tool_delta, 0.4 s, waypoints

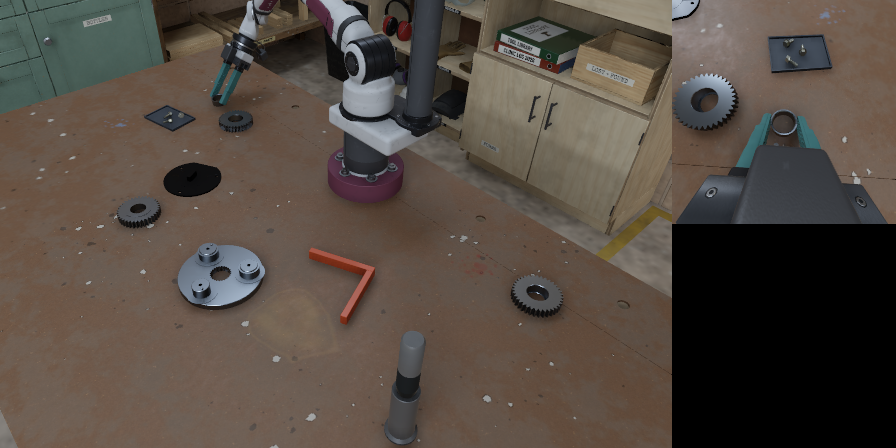R -317 735 1400, -46 80 -39, -66 -1 75, 37. Camera 758, 0 65 76, 100 0 0

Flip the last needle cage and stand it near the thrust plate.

R506498499499438495464
